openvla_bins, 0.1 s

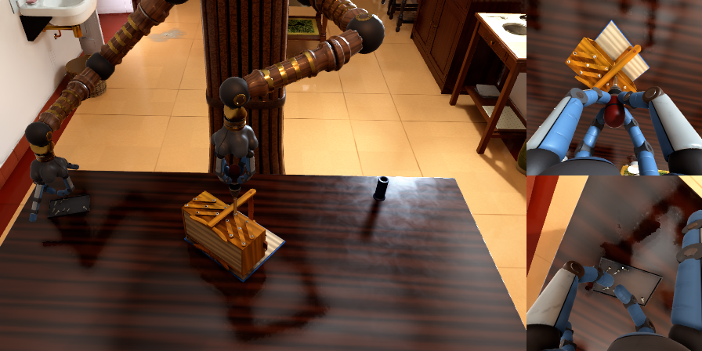R -778 69 1670, -10 74 67, 97 21 -9, 10, tips 0 -15 163, 144 0 159, 0 15 163, -146 0 158. L -87 -2 1342, -5 76 65, 63 -48 61, 28, tips 0 23 177, 22 0 177, 0 -24 178, -24 0 178. Base. Camera 1982, 2 -75 -66

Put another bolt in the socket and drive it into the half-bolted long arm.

128 128 128 128 128 128 13 128 128 128 128 128 128 128 128 128 128 128 128 129 127 127 128 128 128 16 128 128 128 128 128 128 128 128 128 128 128 128 128 128 128
